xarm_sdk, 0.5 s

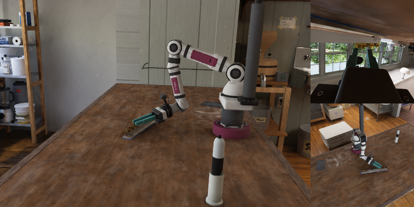R 440 63 51, 84 49 -24, -51 86 -2, 21. Camera 251 1308 470, 8 -96 -25, -100 -9 2
arm.set_servo_cartesian([440.4, 62.6, 50.7, -175.4, 76.0, -144.8])
arm.set_gripper_position(220)

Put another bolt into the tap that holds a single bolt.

arm.set_servo_cartesian([440.5, 61.4, 58.9, -175.3, 76.0, -144.8])
arm.set_gripper_position(513)
